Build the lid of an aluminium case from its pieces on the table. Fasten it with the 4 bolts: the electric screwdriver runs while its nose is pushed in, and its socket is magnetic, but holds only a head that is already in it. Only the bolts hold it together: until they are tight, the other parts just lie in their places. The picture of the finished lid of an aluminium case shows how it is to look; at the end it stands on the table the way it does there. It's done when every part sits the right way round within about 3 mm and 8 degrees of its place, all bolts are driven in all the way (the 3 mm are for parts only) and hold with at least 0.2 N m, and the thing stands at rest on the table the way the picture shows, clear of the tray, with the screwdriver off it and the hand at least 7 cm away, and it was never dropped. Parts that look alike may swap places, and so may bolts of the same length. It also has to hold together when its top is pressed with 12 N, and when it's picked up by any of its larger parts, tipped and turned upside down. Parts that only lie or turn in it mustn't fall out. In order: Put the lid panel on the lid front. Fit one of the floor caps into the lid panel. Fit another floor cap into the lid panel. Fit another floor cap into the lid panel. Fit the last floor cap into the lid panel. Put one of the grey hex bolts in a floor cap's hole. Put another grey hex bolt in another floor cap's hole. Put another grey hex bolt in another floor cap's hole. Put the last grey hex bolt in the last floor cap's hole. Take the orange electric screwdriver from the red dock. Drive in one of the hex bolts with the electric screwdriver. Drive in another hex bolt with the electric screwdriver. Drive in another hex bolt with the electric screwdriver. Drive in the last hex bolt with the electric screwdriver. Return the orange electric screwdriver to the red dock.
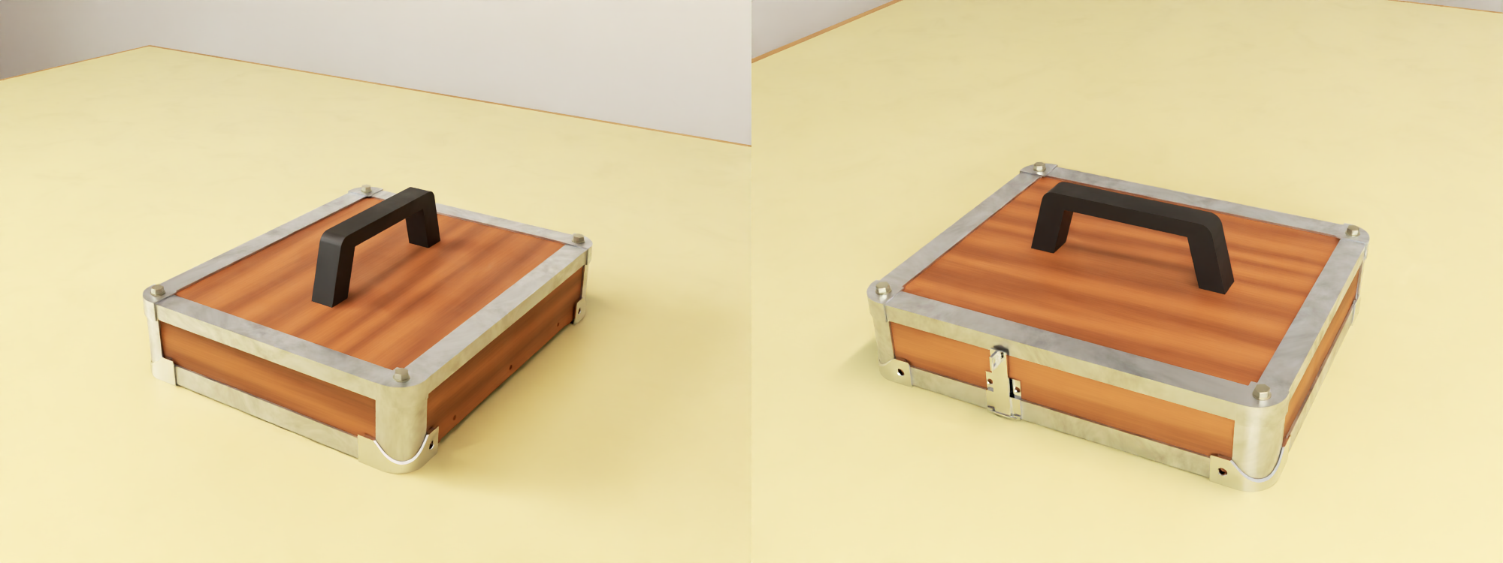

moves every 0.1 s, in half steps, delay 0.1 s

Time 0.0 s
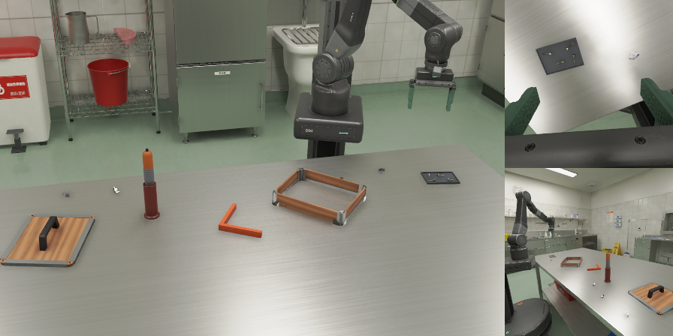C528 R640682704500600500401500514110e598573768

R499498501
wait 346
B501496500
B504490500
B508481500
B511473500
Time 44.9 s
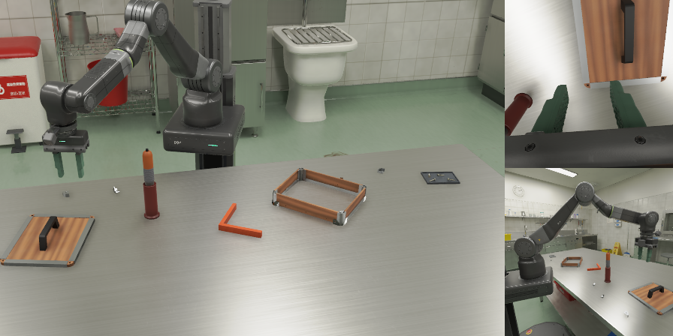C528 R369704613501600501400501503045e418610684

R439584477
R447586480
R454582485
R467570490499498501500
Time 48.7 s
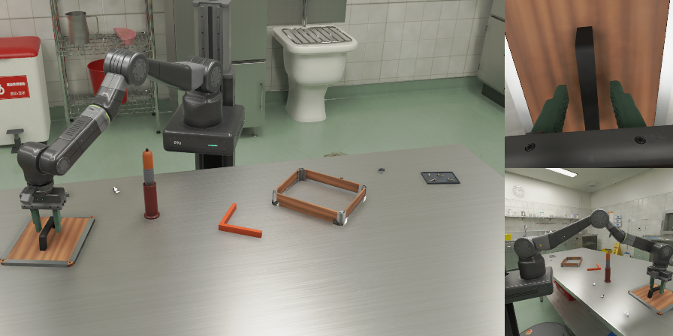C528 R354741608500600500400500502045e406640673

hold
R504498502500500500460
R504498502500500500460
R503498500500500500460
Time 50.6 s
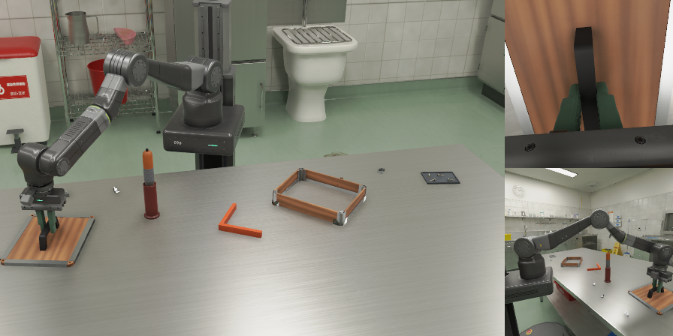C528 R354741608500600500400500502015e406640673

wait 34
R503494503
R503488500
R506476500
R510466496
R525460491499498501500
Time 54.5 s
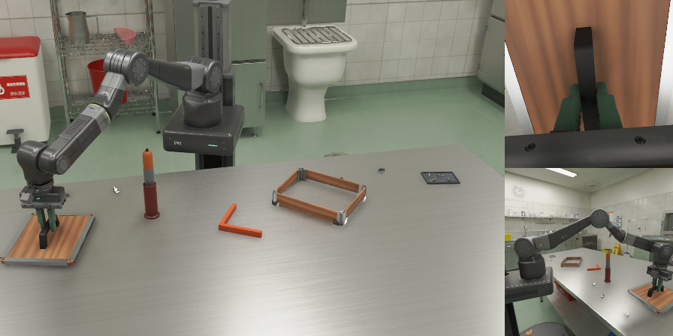C528 R354739608501600500400501502015e406639673

R542462484500494500500
R562462479500492500500
R579464475500490500500
R588466478500490500500
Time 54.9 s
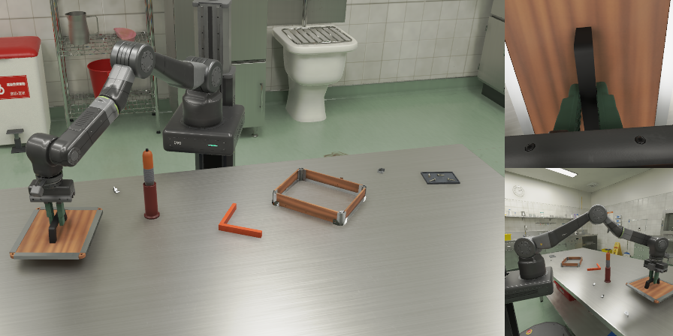C528 R366731603500600500400500497015e414632672

R589470482500488500500
R592474483500488500500
R595474480500488500500
R596474481500488500500
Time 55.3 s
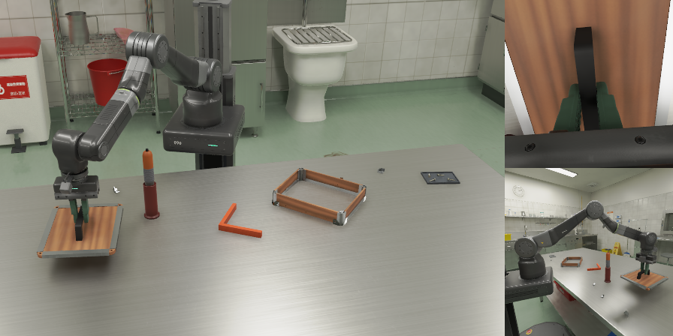C528 R386725598500600500401500488015e425625672

R594478486500488500500
R594482491500488500500
R598486499500488500500
R598484501499488499500
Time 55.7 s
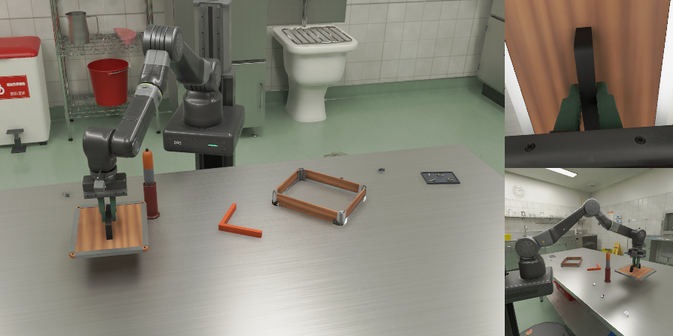C528 R406722596500600501402500479015e437620672

R598484501499488499500
R598486501500488500500
R602490503500488500500
R601492509500488500500
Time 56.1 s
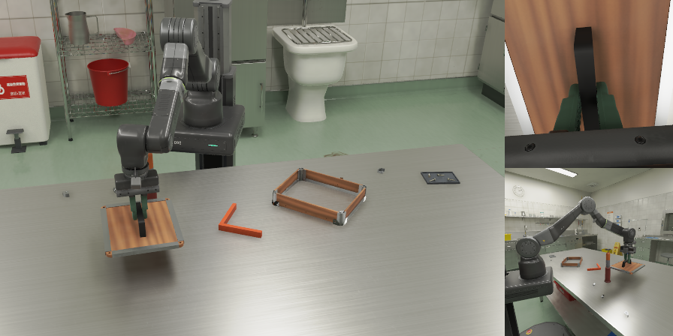C528 R427720596500600500404500471015e448615674

R600496513500488500500
R598498517501488499500
R595498520501488499500
R594496521499486499500
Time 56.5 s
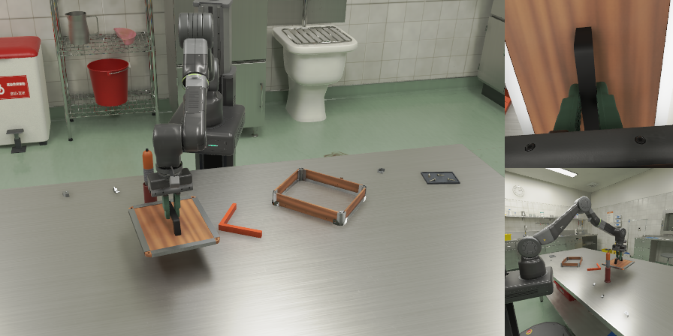C528 R446720598500600501407501463015e457613675

R594496521499486499500
R594496524500488500500
R595494525500488500500
R592494531500486500500
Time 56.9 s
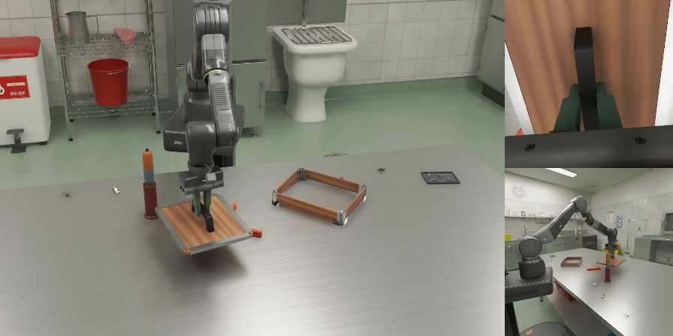C528 R466721602500600500411500454015e467610678

R589496536500486500500
R587498538500486500500
R586496539500486497500
R585494542500488497500
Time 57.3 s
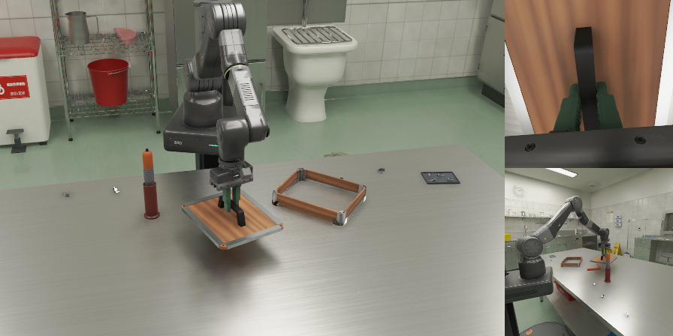C528 R486721609500600500416500445015e478607683

R587494546500488500500
R584496549500486500500
R579496550500486500500
R573496552500486500500
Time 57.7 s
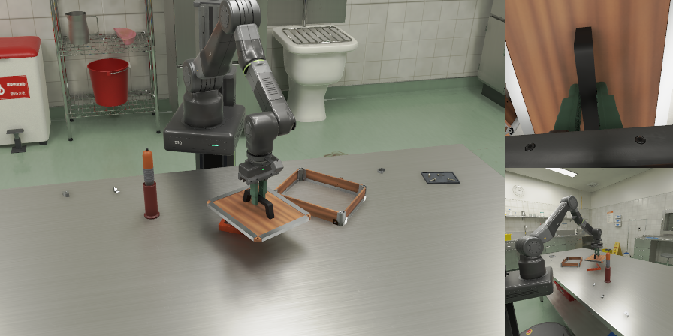C528 R507720620500600500423501436015e489604690

R569498556500486500500
R569500562501486499500
R570498569501486499500
R570500572500486500500
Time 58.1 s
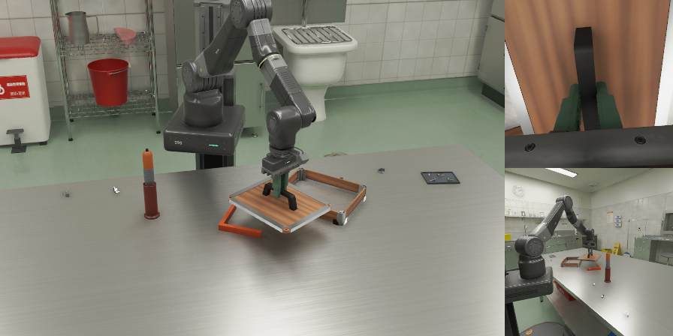C528 R520721631500600501429501430015e495602696

R567504572499486499500
R564508572500486500500
R560504573500486500500
R561500574500486500500
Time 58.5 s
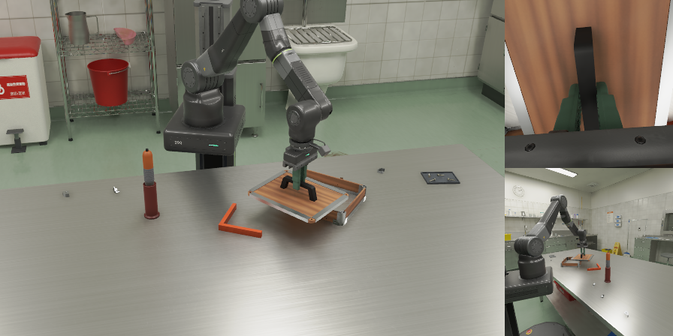C528 R537723648500600501438500422015e505600706

R562498579501486499500
R558502577501486499500
R550506571500486500500
R538510555500490500500
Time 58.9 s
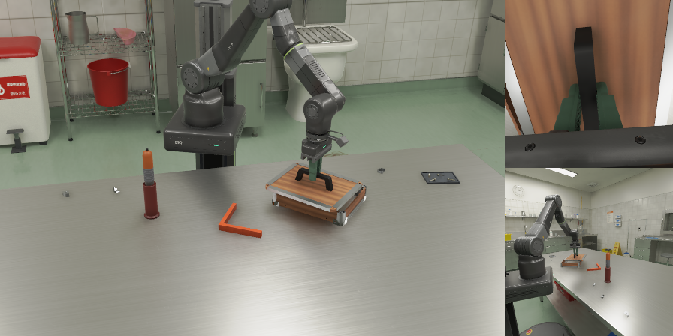C528 R548724661500600501445501416015e510598713

R525514540500494500500
R511514522501496499500
R504508510
R500502503
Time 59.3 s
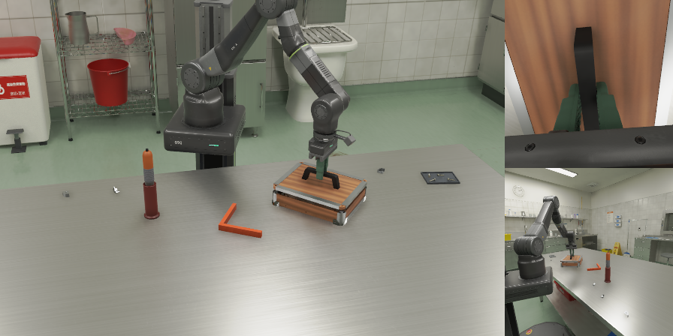C528 R553727669500600501449501414015e515600717

hold
R499498501
hold
hold
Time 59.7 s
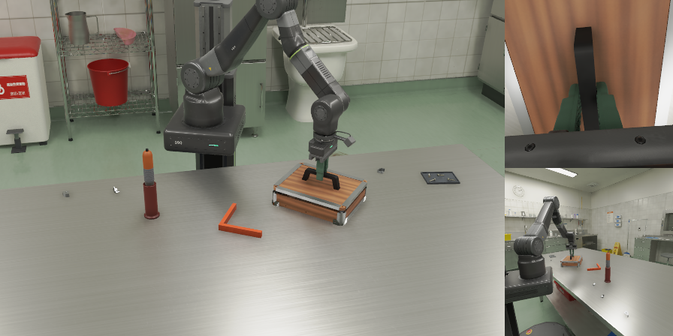C528 R553728669500600501449501414015e515600717

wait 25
R499498501497500500500
R497500500
R497502500
R497504500
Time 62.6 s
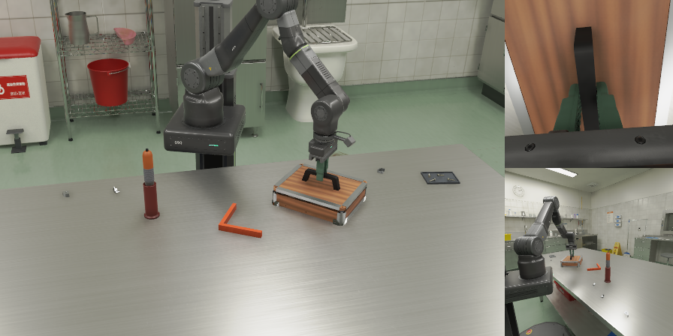C528 R553729668500600500449500414015e515600717

R499504501
R499502501
R496500501
R496500501
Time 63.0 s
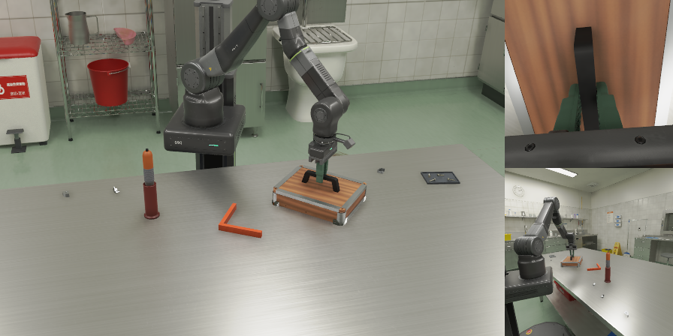C528 R553730668500600500449500414015e516601716

hold
R499500501
hold
hold
hold
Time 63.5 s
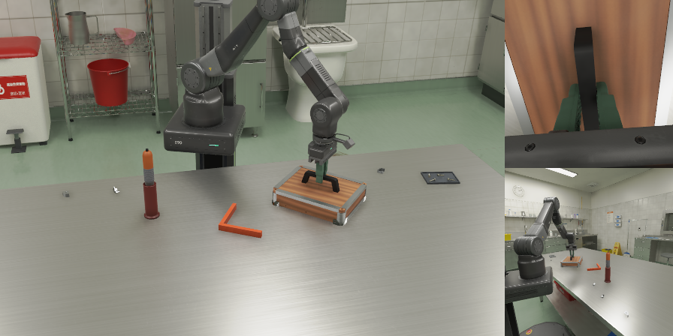C528 R553730668500600500449500414015e516601716

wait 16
R497500500499500501525
hold
hold
hold
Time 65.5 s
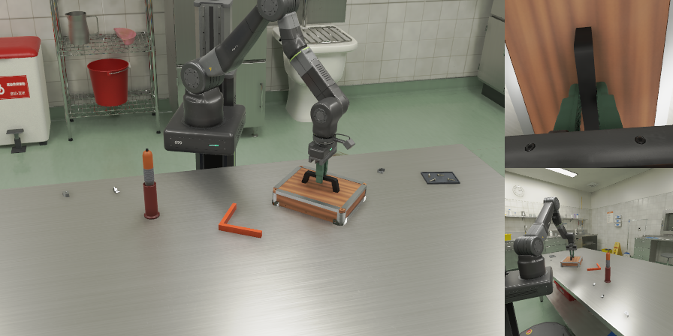C528 R553730668500600500449500414026e516601716

hold
hold
hold
hold
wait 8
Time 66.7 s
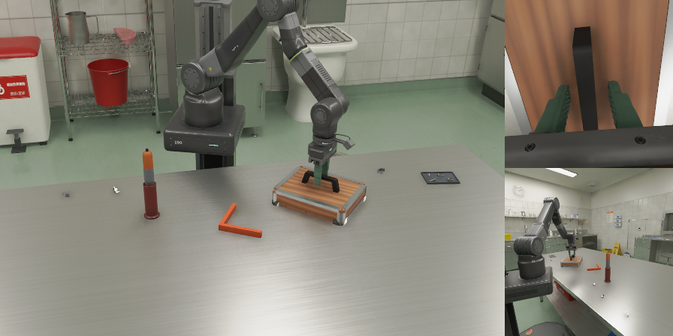C528 R553730668500600500449500414040e516601716

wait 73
R499496501
R499492501
R499484501
R493472501
R480462502501498504503
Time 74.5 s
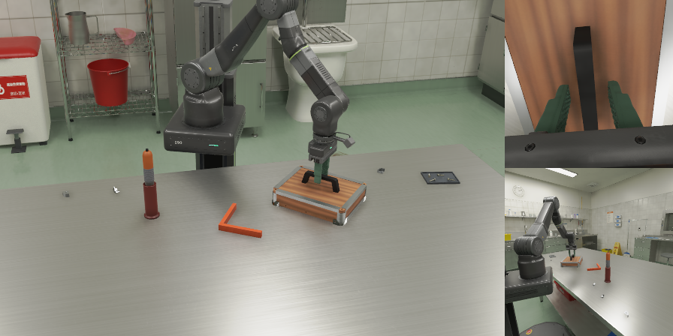C528 R552727668500600500449500414040e515599717

R459454505502494509500
R437452505504492513497
R412450501505492517500
R395454500506490522493
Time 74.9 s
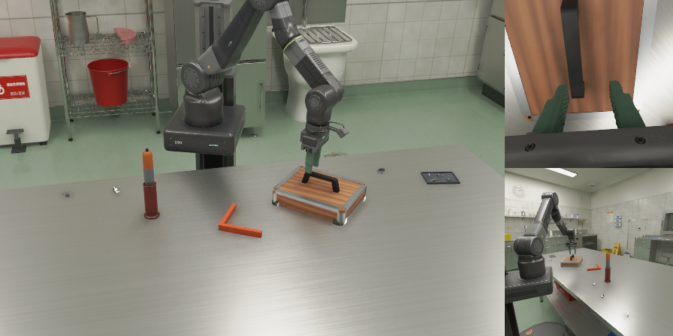C528 R542719669493600502453498412043e510594719

R391460501506488524500
R391468504507488526500
R389474508507488526500
R388480506506488527497
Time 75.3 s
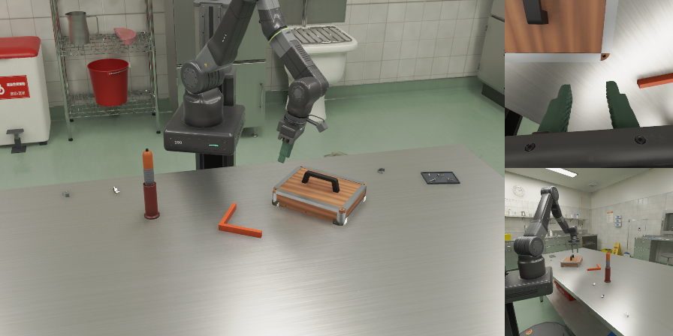C528 R517710670473596506462495407036e499587720

R385488503506488527507
R384494502506488527500
R381498502507488526500
R381500502507488526497
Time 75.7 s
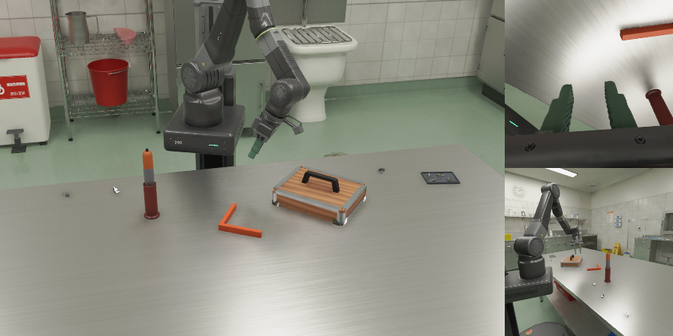C528 R492709670455589507472493404033e493585719

R382500500506488527507
R384500499506488527500
R382506500504488526500
R382514503506488524500
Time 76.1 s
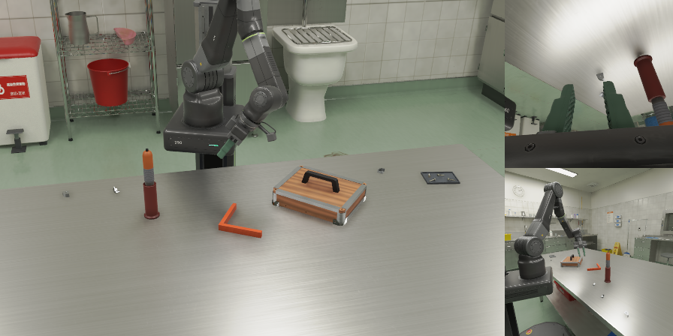C528 R467709670439579506481493402030e488586713

R385520506506486524500
R389528505506486524500
R396540507506488524500
R402552507504490523500
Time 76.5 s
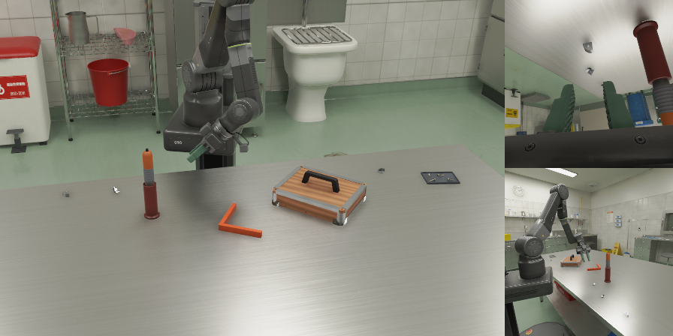C528 R447714672427569504490496401030e484589706

R407560507505490520500
R416564508503490519500
R425568506503490516500
R433566503502492514500
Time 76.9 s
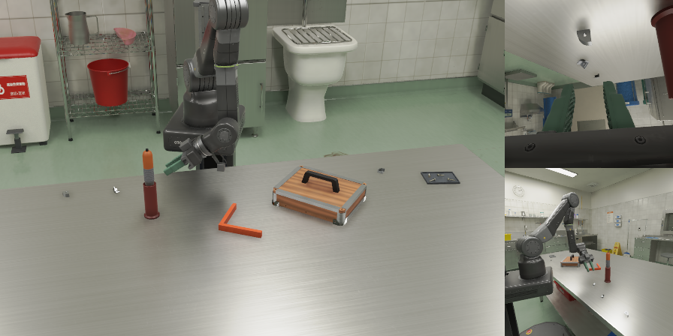C528 R426728673417556501498499400030e477606684

R446558503502494511500
R463546504501496507500
R480528505501498504500
R491514502
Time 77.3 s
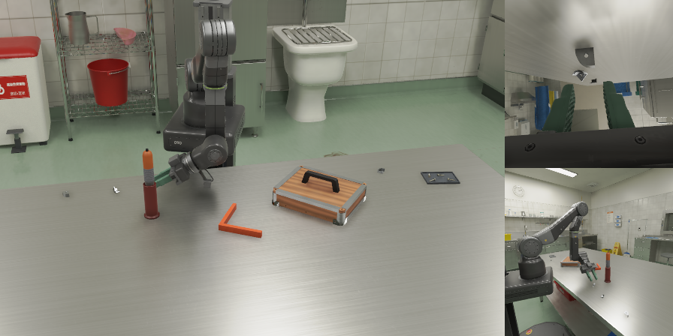C528 R417738673413550499501500400030e471619673

R497506500
R499504501
hold
hold
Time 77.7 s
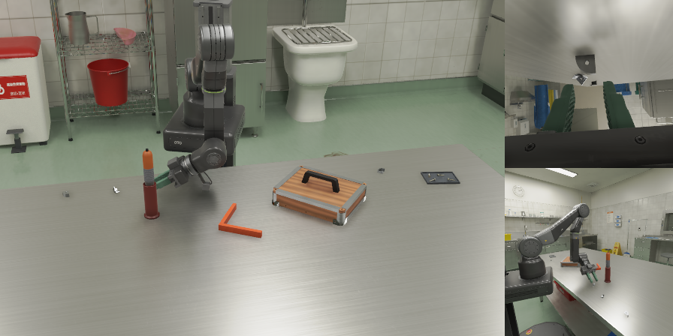C528 R417739673413550499501500400030e471620672

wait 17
R500500500
R500504500500498500500
R501510501499498501500
R503516503
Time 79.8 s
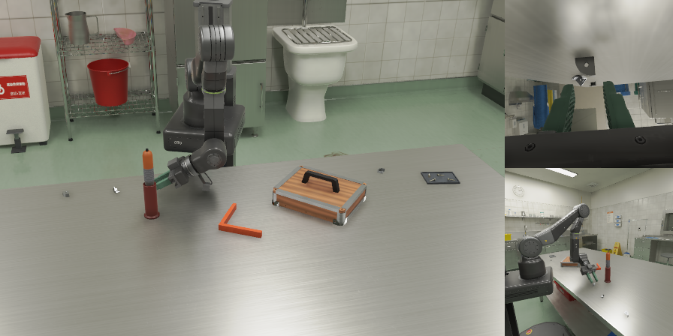C528 R417740673413550498502500400030e471620672

R504520502
R503520503500498500500
R501518501
R500516503
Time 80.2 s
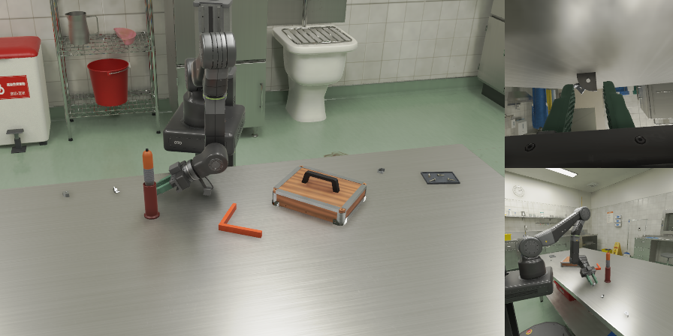C528 R418745673413549497503500400030e472626669

R500510503
hold
hold
R500500503
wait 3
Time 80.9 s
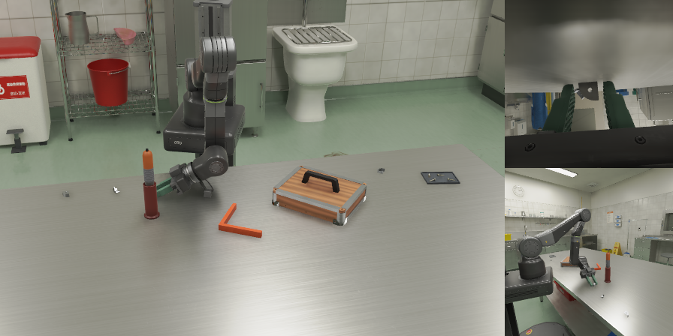C528 R418746673413549497503500400030e472628668

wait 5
R500500500
R500500500499500501497
hold
hold
R499500501499500499508
R499500501499500499508
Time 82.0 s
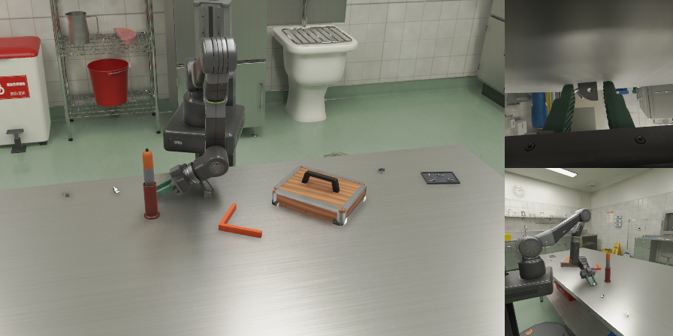C528 R418746673413549497503499400028e472628668

R499500501500500500508
hold
hold
R499500501500500500497
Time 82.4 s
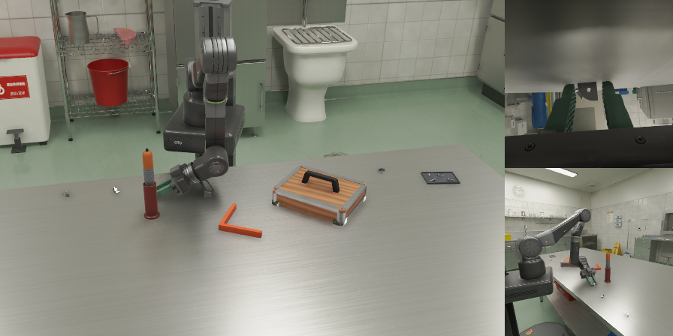C528 R418746673413549497503500400026e472628668

hold
R499500501499500499497
hold
R499500501500500500497
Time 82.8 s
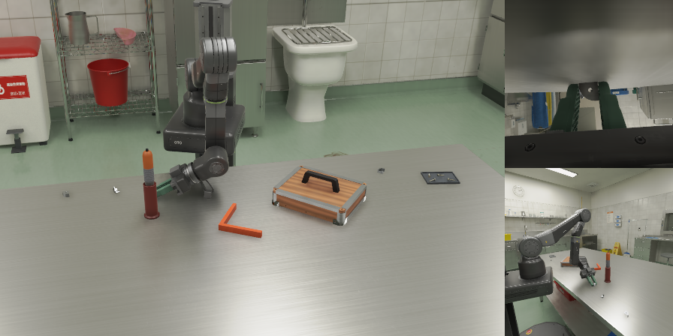C528 R418747673413549497503500400020e472628668

hold
hold
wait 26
R499496501
R499492501
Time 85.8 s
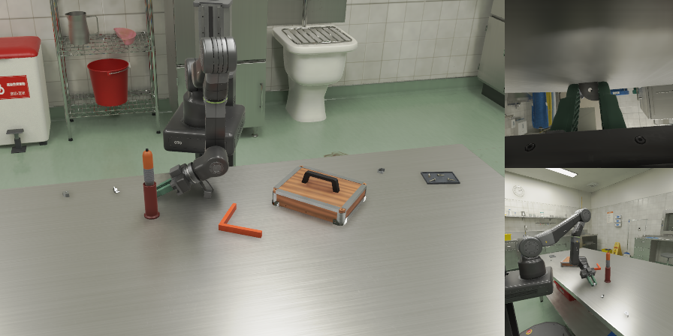C528 R418746673413549497503500400020e472628668

R500484503
R501476504502498496500
R507476505505496490500
R514480504508492485500
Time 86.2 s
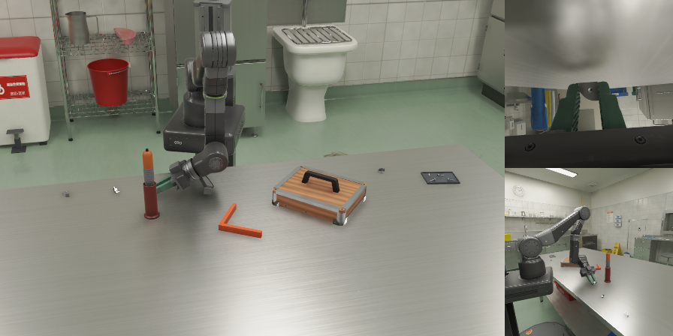C528 R418743673414551497504501400020e472624670

R523488498510490481500
R527494497513488475500
R531498499516488473500
R533500500514486471500
